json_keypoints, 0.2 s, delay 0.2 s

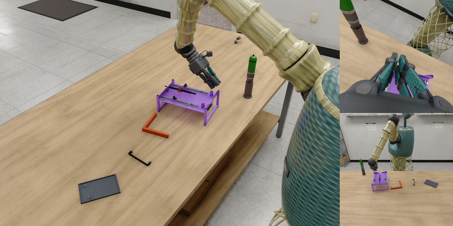R 421 -633 152, -66 21 -72, 30 95 0, 6. Base. Camera 414 646 946, 14 -78 -61, -99 -15 -3
{"arm": {"points": [500.9, -659.1, 238.1, 417.6, -645.8, 151.8, 425.4, -621.1, 151.9]}, "base": [0.0, 0.0, 0.000]}

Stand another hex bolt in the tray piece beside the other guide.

{"arm": {"points": [502.1, -658.7, 230.8, 419.2, -643.0, 144.8, 425.3, -623.9, 144.8]}}
